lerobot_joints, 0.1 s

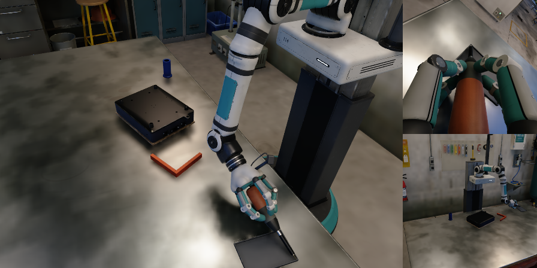R joints -17 74 93 93 64 -56, 482 369 60, -13 89 -43, 95 0 -30, 30, tips 0 -22 146, 21 -6 145, 13 20 146, -14 20 146, -22 -6 146. Torso joints 791. Base. Camera 874 729 773, -34 -68 -65, -90 43 2
{"j1.pos": -17.3, "j2.pos": 74.3, "j3.pos": 93.1, "j4.pos": 93.2, "j5.pos": 63.5, "j6.pos": -56.4, "grip.pos": 19, "thumb_x.pos": 0.0, "thumb_y.pos": -21.6, "thumb_z.pos": 146.3, "index_x.pos": 21.2, "index_y.pos": -6.1, "index_z.pos": 145.1, "middle_x.pos": 13.1, "middle_y.pos": 19.7, "middle_z.pos": 146.2, "ring_x.pos": -14.3, "ring_y.pos": 19.5, "ring_z.pos": 146.3, "little_x.pos": -22.2, "little_y.pos": -6.3, "little_z.pos": 146.5, "t1.pos": 791.0, "forward.pos": 0.0, "left.pos": 0.0, "turn_left.pos": 0.0}

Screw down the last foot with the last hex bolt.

{"j1.pos": -16.6, "j2.pos": 73.7, "j3.pos": 93.4, "j4.pos": 92.0, "j5.pos": 63.8, "j6.pos": -50.8, "grip.pos": 10, "thumb_x.pos": -3.0, "thumb_y.pos": -2.7, "thumb_z.pos": 135.3, "index_x.pos": 1.2, "index_y.pos": 0.9, "index_z.pos": 133.0, "middle_x.pos": -6.5, "middle_y.pos": -4.6, "middle_z.pos": 127.1, "ring_x.pos": 4.0, "ring_y.pos": -10.3, "ring_z.pos": 123.5, "little_x.pos": 8.0, "little_y.pos": 9.5, "little_z.pos": 123.4, "t1.pos": 791.1, "forward.pos": 0.0, "left.pos": 0.1, "turn_left.pos": 0.0}
